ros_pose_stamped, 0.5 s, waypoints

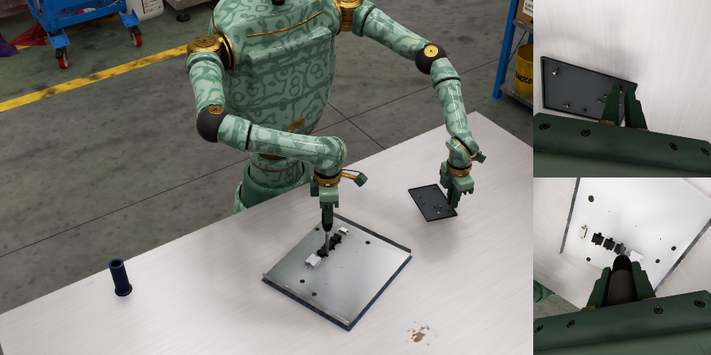R 557 -162 176, 0 1 -100, 86 -51 -1, 29. L 599 256 37, 0 -1 -100, 97 -23 0, 9. Base. Camera 1606 -897 1380, -68 36 -64, 51 86 -5
right_pose: {position: {x: 0.5566, y: -0.1622, z: 0.1758}, orientation: {x: -0.869, y: -0.494, z: -0.001, w: 0.005}}
right_gripper: {position: 0.0294}
left_pose: {position: {x: 0.5992, y: 0.2555, z: 0.0372}, orientation: {x: 0.783, y: 0.622, z: -0.003, w: 0.001}}
left_gripper: {position: 0.0094}
base: {forward: 0.0000, left: 0.0000, turn_left: 0.000}

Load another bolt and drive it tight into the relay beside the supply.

right_pose: {position: {x: 0.5571, y: -0.1626, z: 0.1748}, orientation: {x: -0.869, y: -0.494, z: -0.001, w: 0.005}}
right_gripper: {position: 0.0003}
left_pose: {position: {x: 0.5991, y: 0.2557, z: 0.0373}, orientation: {x: 0.783, y: 0.622, z: -0.003, w: 0.001}}
left_gripper: {position: 0.0097}
base: {forward: 0.0000, left: 0.0001, turn_left: 0.000}
